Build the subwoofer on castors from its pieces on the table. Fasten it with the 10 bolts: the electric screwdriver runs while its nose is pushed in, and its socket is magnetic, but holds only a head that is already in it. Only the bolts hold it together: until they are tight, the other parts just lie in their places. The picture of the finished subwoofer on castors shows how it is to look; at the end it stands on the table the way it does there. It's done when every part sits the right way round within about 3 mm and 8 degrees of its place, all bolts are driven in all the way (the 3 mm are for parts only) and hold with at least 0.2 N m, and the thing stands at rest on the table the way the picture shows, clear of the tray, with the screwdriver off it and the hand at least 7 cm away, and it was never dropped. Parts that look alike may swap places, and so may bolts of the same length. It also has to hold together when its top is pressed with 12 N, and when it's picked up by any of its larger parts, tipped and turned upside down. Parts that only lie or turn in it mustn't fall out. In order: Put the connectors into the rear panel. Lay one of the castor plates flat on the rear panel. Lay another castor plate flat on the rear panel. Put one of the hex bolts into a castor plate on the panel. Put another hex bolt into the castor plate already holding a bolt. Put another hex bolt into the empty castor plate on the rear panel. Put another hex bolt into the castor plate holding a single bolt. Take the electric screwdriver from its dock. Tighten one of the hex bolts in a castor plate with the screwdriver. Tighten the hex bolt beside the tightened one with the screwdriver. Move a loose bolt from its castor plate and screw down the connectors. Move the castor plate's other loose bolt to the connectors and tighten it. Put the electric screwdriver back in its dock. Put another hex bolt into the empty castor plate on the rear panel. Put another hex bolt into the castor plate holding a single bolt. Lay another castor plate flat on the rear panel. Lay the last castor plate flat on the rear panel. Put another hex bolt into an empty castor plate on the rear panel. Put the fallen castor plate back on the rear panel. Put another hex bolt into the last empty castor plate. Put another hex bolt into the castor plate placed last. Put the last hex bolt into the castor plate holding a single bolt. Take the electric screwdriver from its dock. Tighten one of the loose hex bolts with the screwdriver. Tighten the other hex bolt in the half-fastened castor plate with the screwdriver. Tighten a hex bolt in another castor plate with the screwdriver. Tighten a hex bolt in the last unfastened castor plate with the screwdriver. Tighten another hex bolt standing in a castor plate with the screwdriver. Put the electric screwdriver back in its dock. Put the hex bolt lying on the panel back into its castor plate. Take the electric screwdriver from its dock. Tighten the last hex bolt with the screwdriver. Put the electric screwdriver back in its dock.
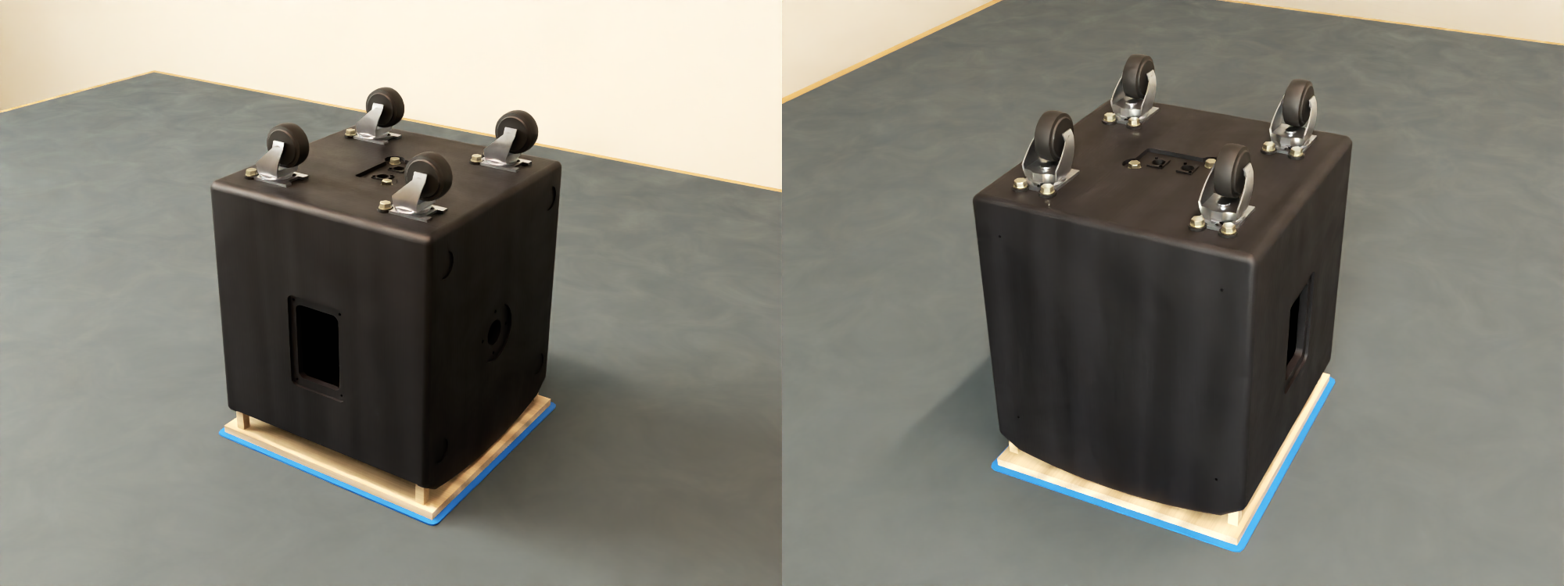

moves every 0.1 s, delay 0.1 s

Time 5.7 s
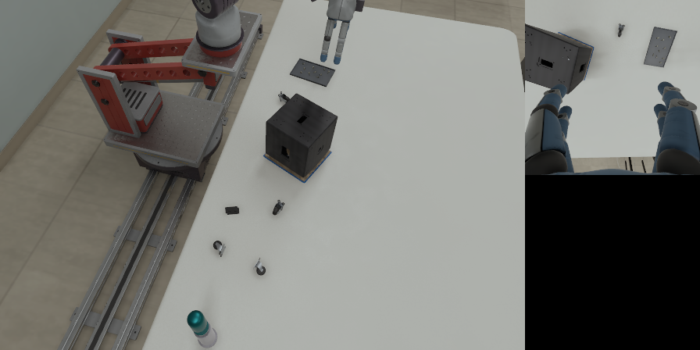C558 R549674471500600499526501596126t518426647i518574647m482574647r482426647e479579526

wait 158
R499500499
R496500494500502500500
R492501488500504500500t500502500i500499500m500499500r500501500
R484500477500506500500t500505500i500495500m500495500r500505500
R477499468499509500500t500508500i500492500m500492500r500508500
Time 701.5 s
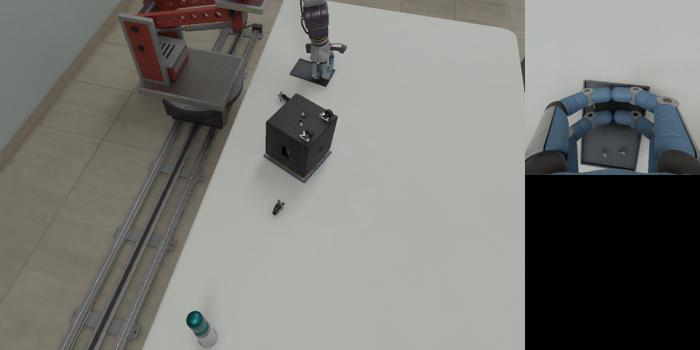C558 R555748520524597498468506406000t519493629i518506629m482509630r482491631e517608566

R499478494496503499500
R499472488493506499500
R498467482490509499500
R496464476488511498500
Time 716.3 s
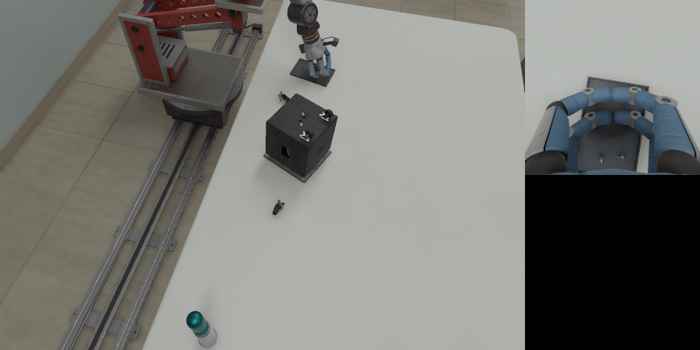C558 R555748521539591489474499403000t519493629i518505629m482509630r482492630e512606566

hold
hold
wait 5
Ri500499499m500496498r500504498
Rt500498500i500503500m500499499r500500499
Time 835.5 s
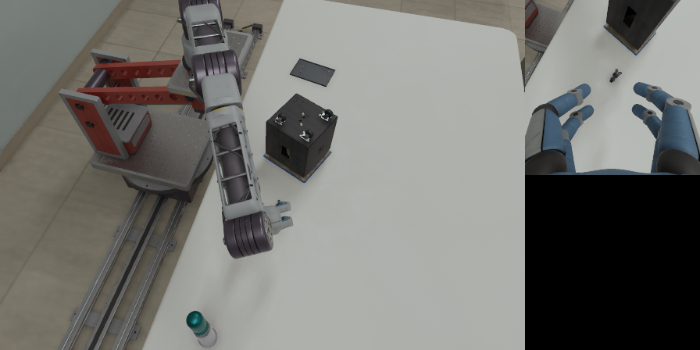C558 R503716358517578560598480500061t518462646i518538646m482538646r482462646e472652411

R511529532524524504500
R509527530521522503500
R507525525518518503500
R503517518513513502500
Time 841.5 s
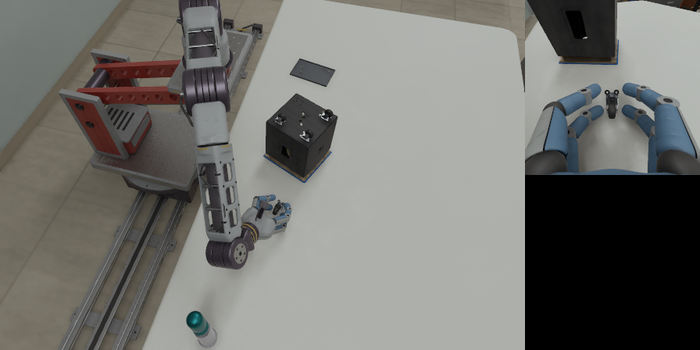C558 R510744376549547573583500444021t518481644i518517644m482517644r482483644e466661407

Rt500489505i500515507m500508504r500492503
Rt500487506m500510505r500491504
Rm500511505r500489505
Rm500506502r500494503
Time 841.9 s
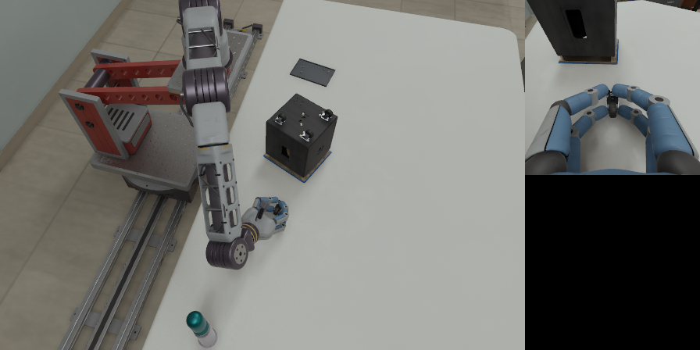C558 R510744376549547573583500444013t518483645i518512644m482518645r482483645e466661407

Ri500503501m500500499r500499500
Rm500498499r500502499
R500500501m500498499
R499500501
R499500501
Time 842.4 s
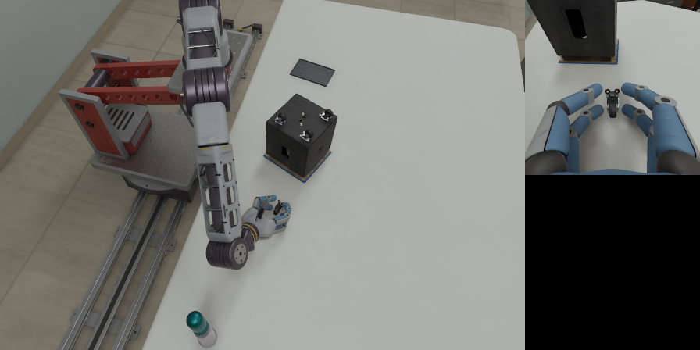C558 R510744377549547573583500444026t518479647i518521646m482522647r482478647e466661407

hold
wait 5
Rr500501500
Rt500504500i500497500m500496500r500504500
Rt500505500i500495500m500495500r500506500
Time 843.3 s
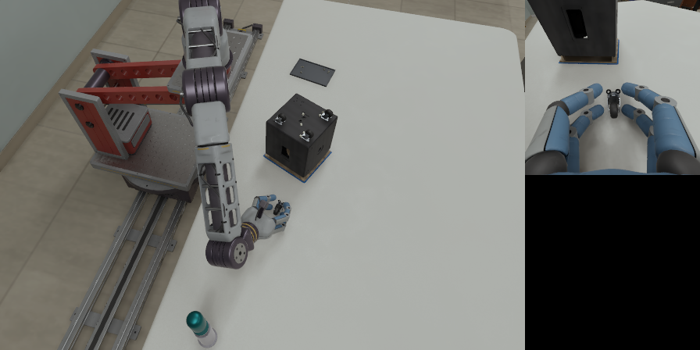C558 R510744377549547573583500444026t518479647i518521646m482521647r482479647e466660407

Rt500505500
Rt500505500i500495500m500495500r500506500
Rt500505500i500495500m500495500r500506500
Rt500505500i500495500m500499500r500501500
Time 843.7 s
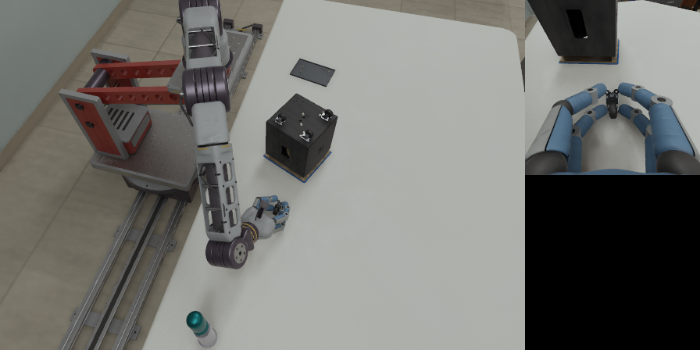C558 R510744377549547573583500444014t518485647i518515646m482517647r482484647e466660407

Rt500505500i500495500m500500499
Rt500505500i500495500m500500499r500500499
Rt500505500i500495500
Rt500505500i500495500
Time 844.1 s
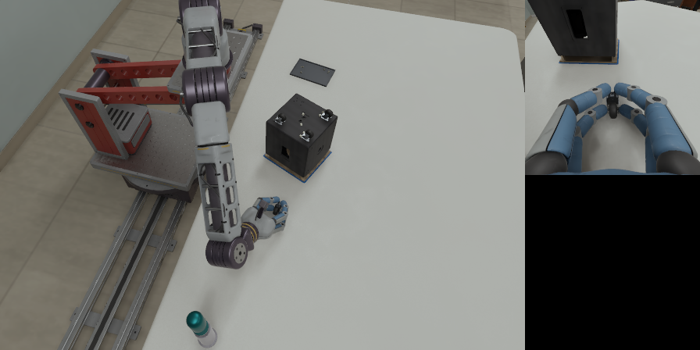C558 R510744377549547573583500444002t518492647i518510647m482518647r482484647e466660407

Rt500502500i500497500r500502500
Rt500502498i500496498m500494498r500507498
Rt500502498
Rt500504498i500494497m500493498r500507497
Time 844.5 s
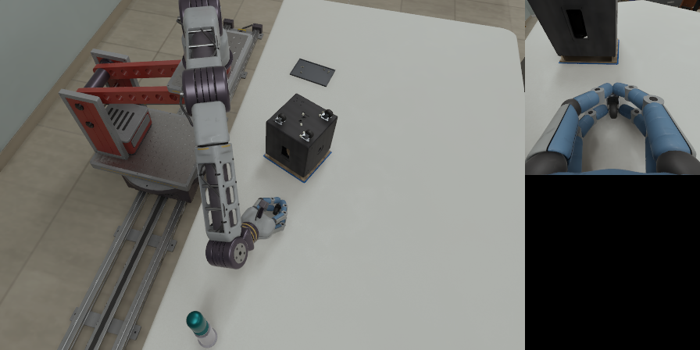C558 R510744377549547573583500444000t518494646i518507647m482517646r482485647e466660407

Ri500495498r500507498
hold
hold
hold
hold
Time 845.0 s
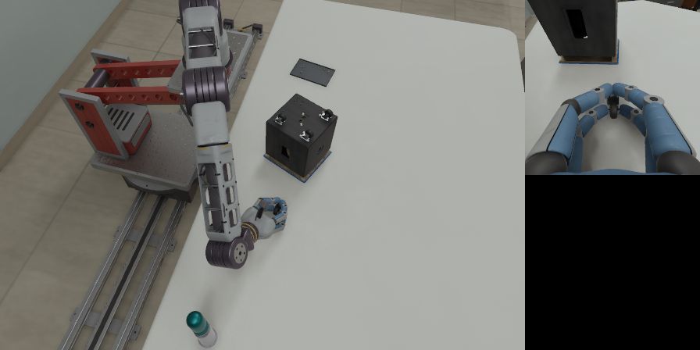C558 R510744377549547573583500444000t518494646i518507646m482517646r482486647e466660407

hold
R500500500499499500500
R500498501498498501500
R501496501495497503500
R502494501490493506500
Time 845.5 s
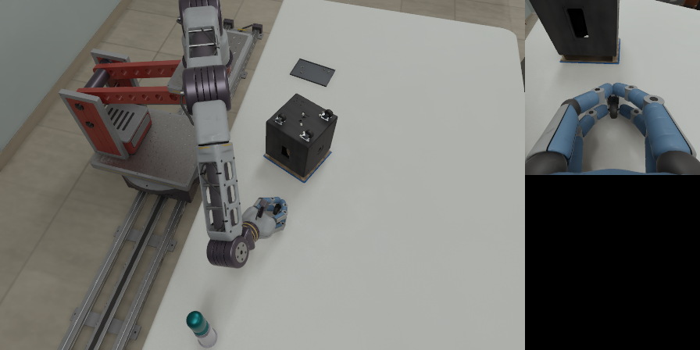C558 R510743377548549573584500445000t518494646i518507646m482517646r482486647e467659408

R502493502486490508500
R503494503483488509500
R502495504482488509500
R502497504481487508500
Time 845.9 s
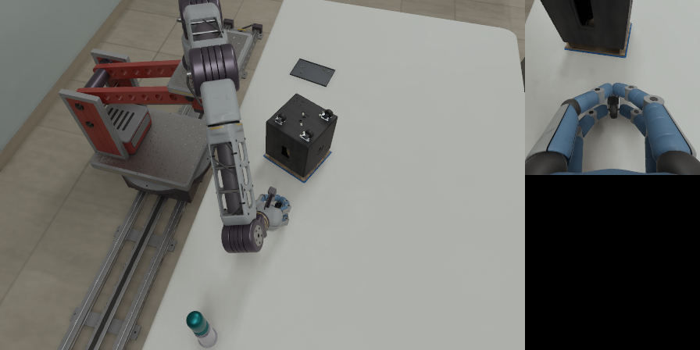C558 R510742378531568566591499458000t518494646i518507646m482517646r482486647e471648412

R501498504480487508500
R501499505478486508500
R501500505476486507500
R501500505476487506500
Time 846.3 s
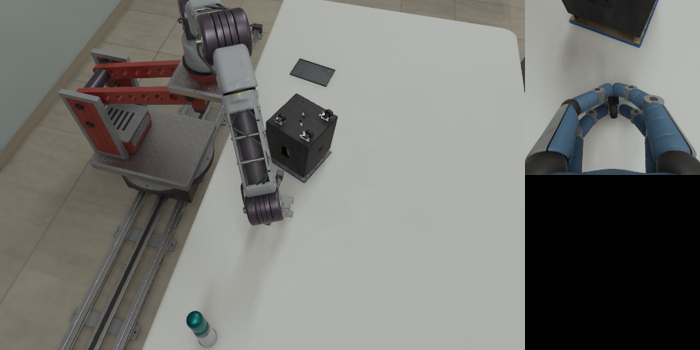C558 R510742379512588547597499477000t518494646i518507646m482517646r482486647e478633420

R500501505476488505500
R500502505476491504500
R499502505475494504500
R499503504474497504500
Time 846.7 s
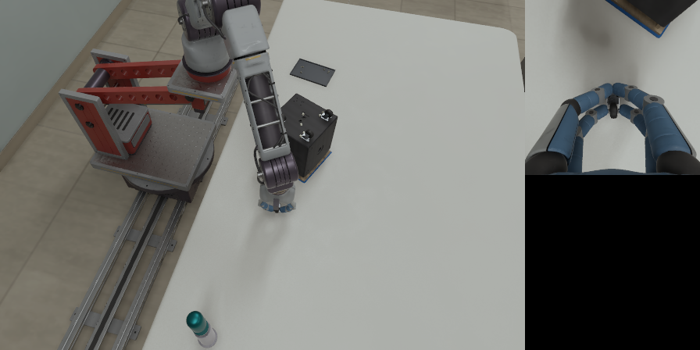C558 R509743380502599515600500492000t518494646i518507646m482517646r482486647e482617432

R500504504475499503500
R501503503482500501500
R501501502489500500500
R500501500494500500500
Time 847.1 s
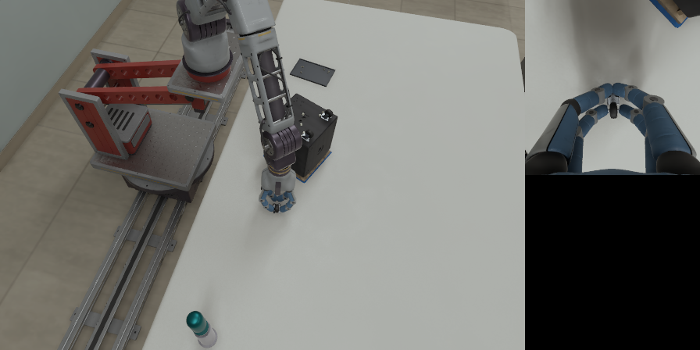C558 R509744381499599485600500494000t518494646i518507646m482517646r482486647e484608442

hold
R500500500
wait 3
R500501500
R500502501
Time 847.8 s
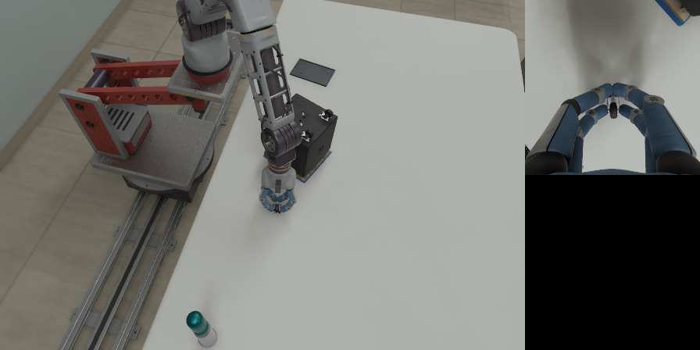C558 R510744381499598482600500494000t518494646i518507646m482517646r482486647e484607443

R500502501
R500502500
R500502499
R500502499
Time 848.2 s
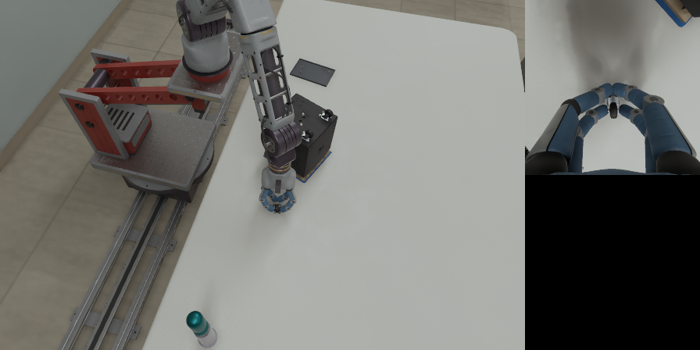C558 R510745381499598482600500494000t518494646i518507646m482517646r482486647e484608443

R500502499
R500503500
R500502500
R500500500
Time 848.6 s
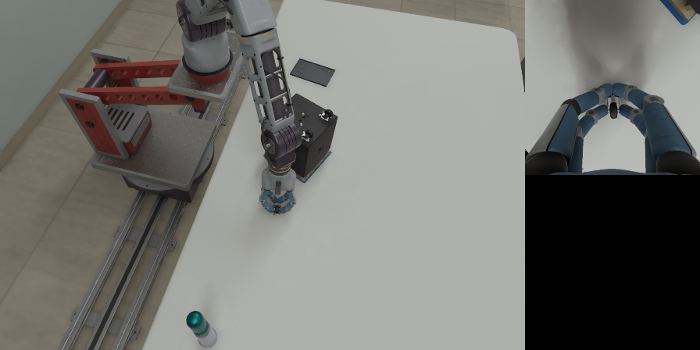C558 R510746380499598482600500494000t518494646i518507646m482517646r482486647e485608442

hold
hold
R500500500
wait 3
Rt500502499i500497498m500494498r500505498
Rt500495500i500504500m500499499r500500499
Rt500486501i500513501m500504500r500493500
Rt500484500i500516501m500506500r500491500
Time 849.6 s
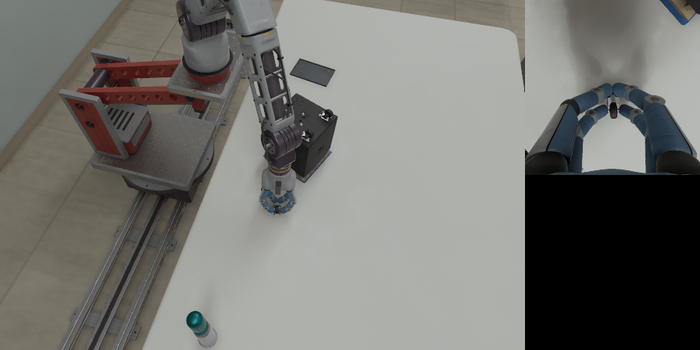C558 R510746380499598482600500494000t518492646i518508646m482517646r482485647e485608442

Rt500487500m500507500r500491500
Rm500504500r500495500
hold
hold
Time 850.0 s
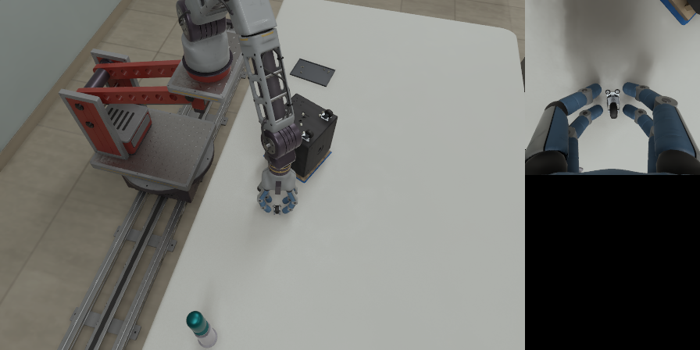C558 R510746380499598482600500494031t518477646i518523647m482524646r482476647e485608442

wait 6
R500499500
R500497500
R500493499
R500488495501500500500
R499484489503500500500t500497500i500503500m500502500r500497500
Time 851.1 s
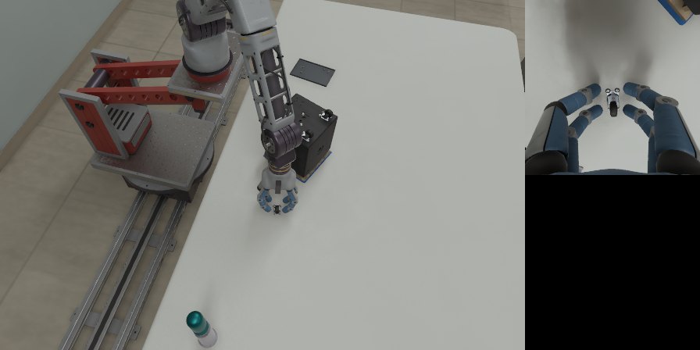C558 R510744380499598482600500494031t518476646i518523647m482524646r482476647e484608443

R498483483505500500500i500504500m500503500
R498484481505500500500t500497500m500503500r500497500
R499488483505500499500
R500493488504500499500
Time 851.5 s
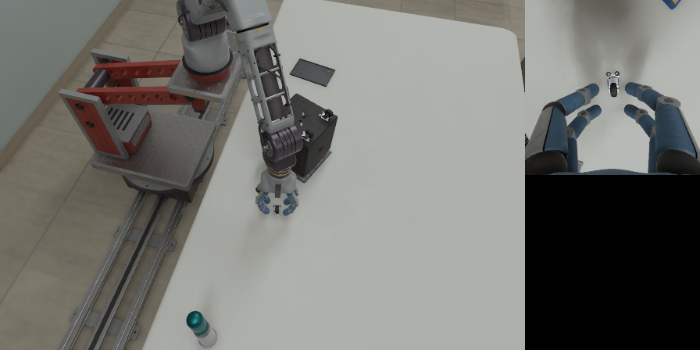C558 R509738374499599487600500494037t518474646i518527647m482526646r482474647e482607442

R500497494
hold
hold
hold
